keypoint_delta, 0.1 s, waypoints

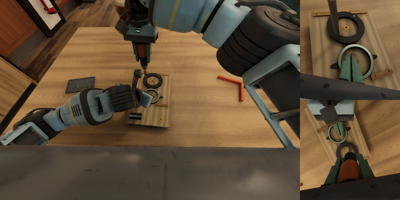R -27 278 364, 4 99 -11, -96 7 28, 36. L -12 423 285, 34 75 57, 86 0 -51, 2. Base. Camera 471, 0 86 52, 100 0 0

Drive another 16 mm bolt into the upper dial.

R495501497470503522538497492 L500513503491505497499504492 B500500500
